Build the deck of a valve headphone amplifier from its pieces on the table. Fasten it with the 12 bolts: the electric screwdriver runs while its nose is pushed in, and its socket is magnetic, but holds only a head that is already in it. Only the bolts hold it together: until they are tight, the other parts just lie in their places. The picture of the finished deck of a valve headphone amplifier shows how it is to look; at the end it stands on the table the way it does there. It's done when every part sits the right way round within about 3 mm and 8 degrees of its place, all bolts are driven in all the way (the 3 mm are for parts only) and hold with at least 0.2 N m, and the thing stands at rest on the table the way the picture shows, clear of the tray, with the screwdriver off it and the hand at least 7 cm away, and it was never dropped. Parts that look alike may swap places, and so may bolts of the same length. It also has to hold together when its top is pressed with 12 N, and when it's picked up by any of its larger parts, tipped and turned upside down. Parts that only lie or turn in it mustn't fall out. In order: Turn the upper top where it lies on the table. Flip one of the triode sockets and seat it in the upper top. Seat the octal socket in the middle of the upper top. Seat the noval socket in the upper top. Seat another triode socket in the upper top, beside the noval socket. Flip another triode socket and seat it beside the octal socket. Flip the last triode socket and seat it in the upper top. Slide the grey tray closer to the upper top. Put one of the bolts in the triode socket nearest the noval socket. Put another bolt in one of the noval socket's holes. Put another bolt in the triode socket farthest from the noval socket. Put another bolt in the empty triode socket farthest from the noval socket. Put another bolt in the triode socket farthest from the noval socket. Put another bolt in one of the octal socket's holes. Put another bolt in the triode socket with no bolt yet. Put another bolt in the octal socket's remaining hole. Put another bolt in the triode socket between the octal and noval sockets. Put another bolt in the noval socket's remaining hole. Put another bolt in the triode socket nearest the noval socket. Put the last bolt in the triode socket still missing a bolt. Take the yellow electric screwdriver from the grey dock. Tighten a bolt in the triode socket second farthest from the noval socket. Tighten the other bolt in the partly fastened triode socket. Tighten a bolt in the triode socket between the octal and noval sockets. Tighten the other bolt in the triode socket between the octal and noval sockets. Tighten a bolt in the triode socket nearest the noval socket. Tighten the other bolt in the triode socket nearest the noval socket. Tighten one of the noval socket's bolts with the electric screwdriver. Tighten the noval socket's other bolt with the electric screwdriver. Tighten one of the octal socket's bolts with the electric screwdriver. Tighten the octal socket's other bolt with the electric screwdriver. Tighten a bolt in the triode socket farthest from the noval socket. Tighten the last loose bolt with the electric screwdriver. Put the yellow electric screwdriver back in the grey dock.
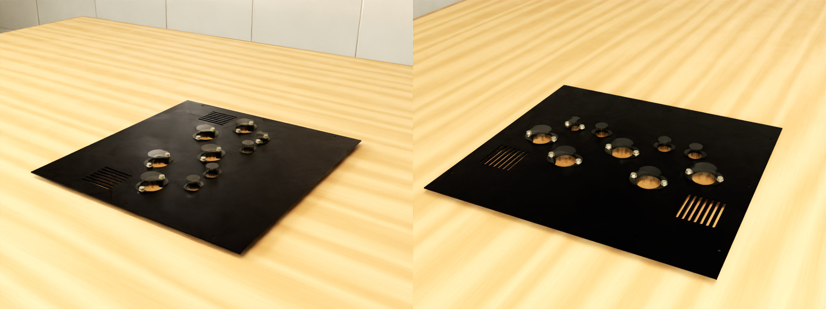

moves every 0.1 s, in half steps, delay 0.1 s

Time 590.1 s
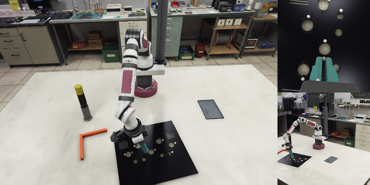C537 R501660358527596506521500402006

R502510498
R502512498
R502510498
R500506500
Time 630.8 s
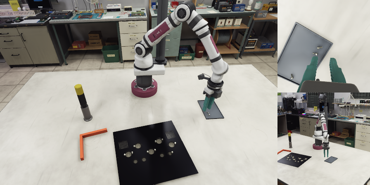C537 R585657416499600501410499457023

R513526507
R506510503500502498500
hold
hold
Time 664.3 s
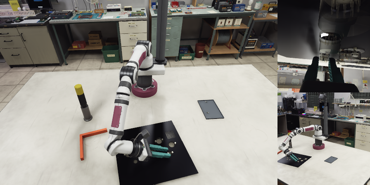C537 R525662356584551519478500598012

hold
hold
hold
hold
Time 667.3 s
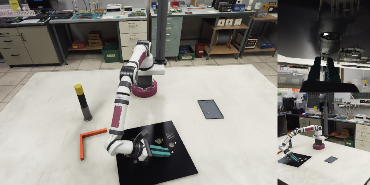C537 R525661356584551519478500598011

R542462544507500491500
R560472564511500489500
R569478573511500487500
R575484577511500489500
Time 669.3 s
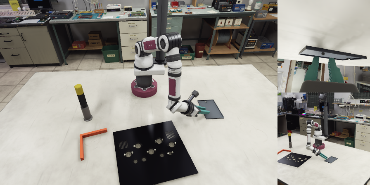C537 R585661417580550535460500592018

hold
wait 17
R500502500500500500493
R504506500
R510510501
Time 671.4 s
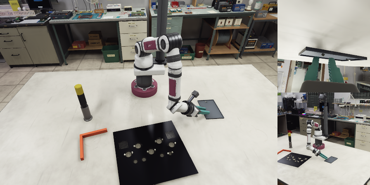C537 R585661417580550534460500592018

R512510503
R512508503
R508508503
R506506501
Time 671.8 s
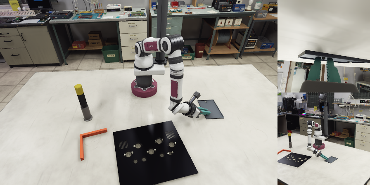C537 R588663418580550535460500592011

hold
hold
hold
R500504502500502502489
hold
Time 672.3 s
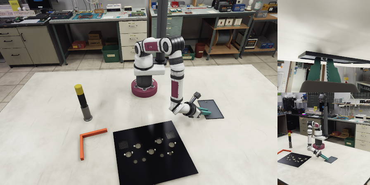C537 R588664417580549535460500592011

hold
hold
hold
hold
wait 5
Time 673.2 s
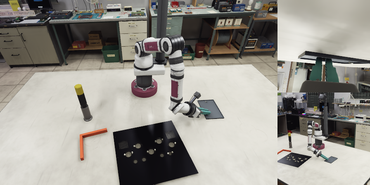C537 R588664418580550534461500592006

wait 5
R500494500
R498476500
R489462491490492497500
R472462477469480491500
R457470466453470487500
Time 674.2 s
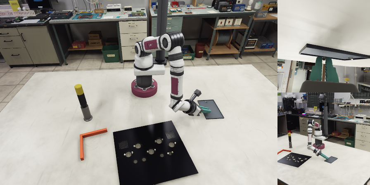C537 R587660417579551534460502592006

R449478461445464489500
R450484459443462489500
R450488459441460490500
R448490459441458490500
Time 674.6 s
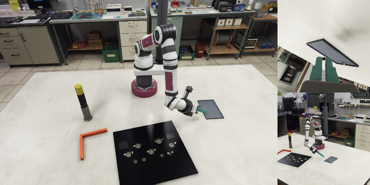C537 R578655410576556532442537573006

R450492459442458493500
R452492457444456495500
R450494457444456497500
R450494459444454497500
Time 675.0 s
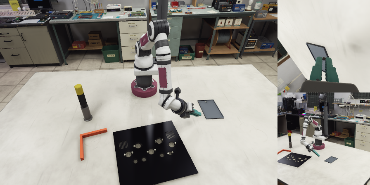C537 R567653401571564529429563532006

R450496459446452497500
R452498457448450499500
R450500457450448501500
R450500457449448503500
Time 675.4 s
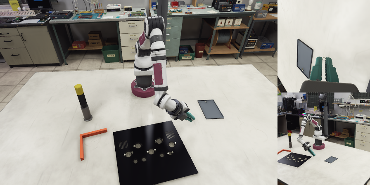C537 R557652393563573525428568483006

R450502457451448503500
R450502459453446504500
R450504459455444506500
R449506461457442508500
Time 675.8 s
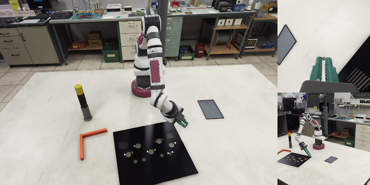C537 R547652384553582520443553437006

R452508459459442508500
R452510457461440508500
R450512459463440511500
R450514459465440513500
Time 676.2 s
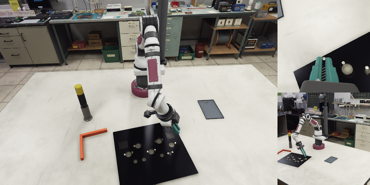C537 R537653376542589515474528408006

R452516459469440513500
R459522464475448512500
R472528475481464508500
R485528489489480505500
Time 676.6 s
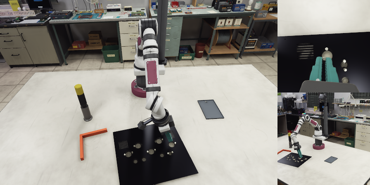C537 R527656368530595510513506401006

R492516495
hold
hold
hold
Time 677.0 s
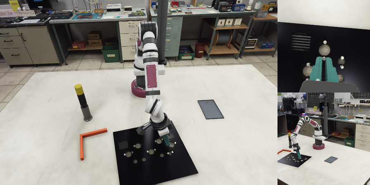C537 R525660366527596508521502402006

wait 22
R500506500
R500512500
R500514500
R500510500
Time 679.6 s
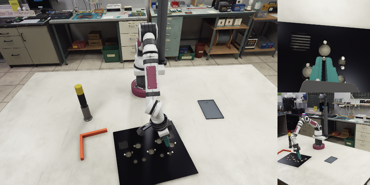C537 R525662366527596508521502402006

R500506500
R500504500
R498504500
R498502498
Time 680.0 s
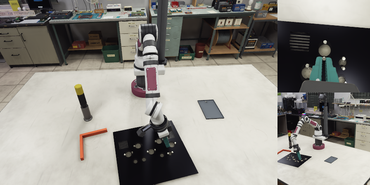C537 R525663366527596508521502402006

R498502500
R500502502
hold
R500500502
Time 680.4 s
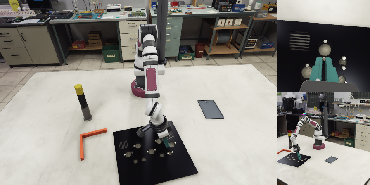C537 R525663366527596508521502402006

R500502500
R500504498
hold
hold
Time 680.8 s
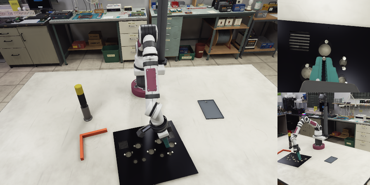C537 R525664366527596508521502402006

hold
hold
hold
R500500500500500500515
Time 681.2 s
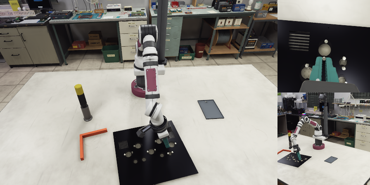C537 R525664366527596508521502402006

R500500500500500500505
hold
hold
hold
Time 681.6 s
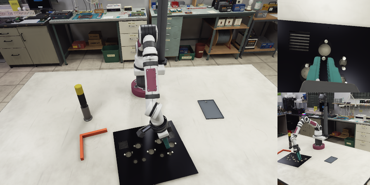C537 R525664366527596508521502402011

hold
hold
hold
hold
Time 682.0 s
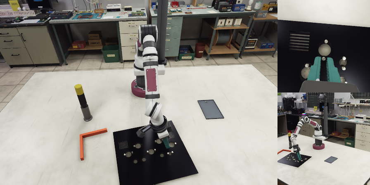C537 R525664366527596508521502402011

hold
hold
hold
hold
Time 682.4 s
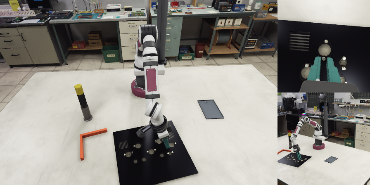C537 R525664366527596508521502402011

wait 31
R500498500
R500482502
R501464506500498500489
R520458526500492504500
R541464550501484506500
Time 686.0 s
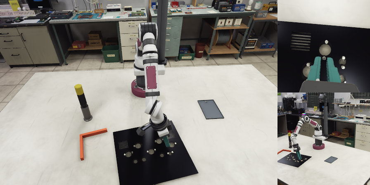C537 R525660366527596508522502402011

R558472570503476508500
R565478579503472510500
R569484581501470510500
R571486581499470510500
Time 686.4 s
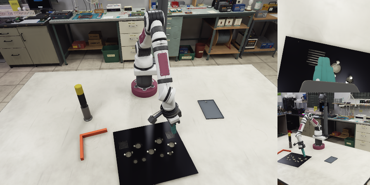C537 R535654379519597511535504406000

R570488583499466508500
R572492585499464508500
R574496583497464508500
R575500579495462506500
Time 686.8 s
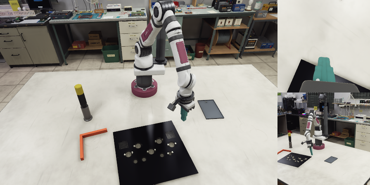C537 R549652395509599512555505417000

R573502577496460504500
R569504577496460504500
R567508579494460503500
R565510579494458501500
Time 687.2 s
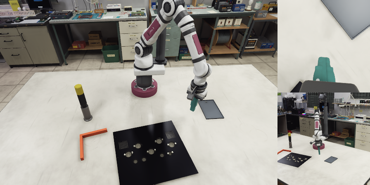C537 R564652411501600509575505434000

R567514579494458499500
R569518579494460497500
R567522577494464497500
R562528570494468495500
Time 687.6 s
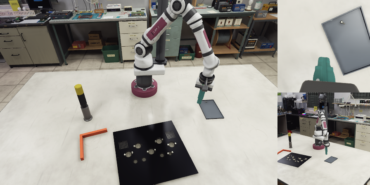C537 R577654427498600503591503458000

R543532550496476496500
R525534531498484496500
R511524515
hold
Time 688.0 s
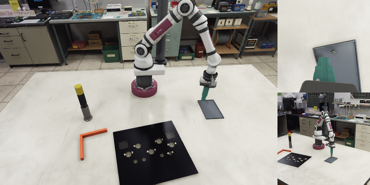C537 R587661438499600499597501475000

hold
hold
hold
hold
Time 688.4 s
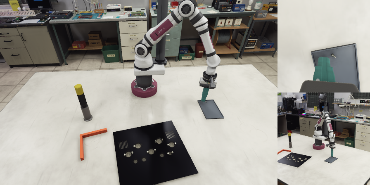C537 R587662438500600500597500476000

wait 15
R500506500
R500514502
R500516502
R500514502
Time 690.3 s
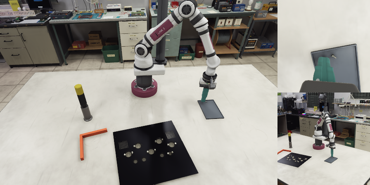C537 R587663438500600500597500475000

R502510502
R500506502
R502502500
R506500497
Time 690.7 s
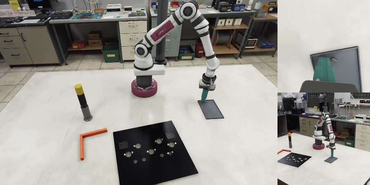C537 R587665439500600500597500475000

R510500497
R510500497
R510500499
R510500497
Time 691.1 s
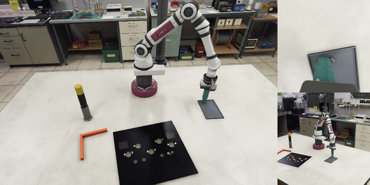C537 R589665438500600500597500475000

R510500497
R510500499
R512500499
R512500497
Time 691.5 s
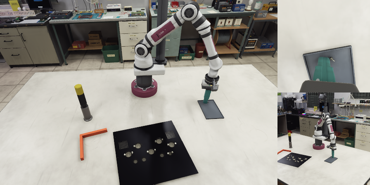C537 R591665438500600500597500476000

R510500497
R510500499
hold
hold
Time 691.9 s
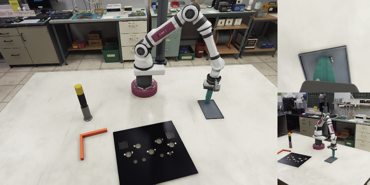C537 R593665438500600500597500476000

hold
hold
hold
hold
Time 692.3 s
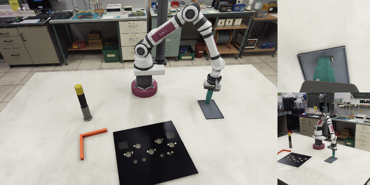C537 R593665438500600500597500476000

R500498500
R498484500500502500500
R496466498500506500500
R499460492500524500500
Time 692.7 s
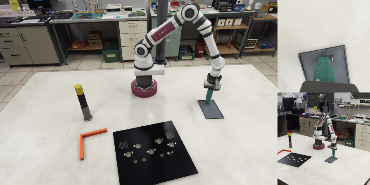C537 R593663438500600500597500475000

R501462486500544502514
R506468480500560502511
R508472479500564500500
R508474477500566500500
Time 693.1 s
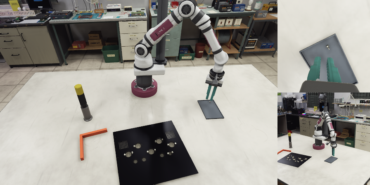C537 R594656434500600500583500445013

R506474476500566500500
R508474477500568500500
R508474477500568500500
R508476477500564500500
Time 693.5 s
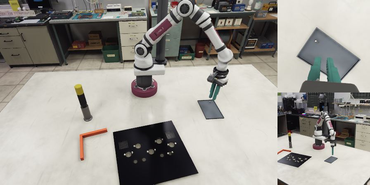C537 R595650430500600500549500413011

R506478478500560500500
R506482482500552500500
R505486486498542500500
R503492492498524500500
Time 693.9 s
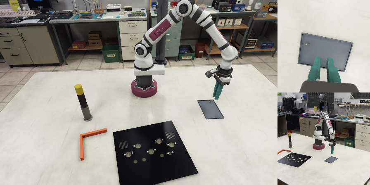C537 R596646426500600501510501401011

hold
hold
hold
hold
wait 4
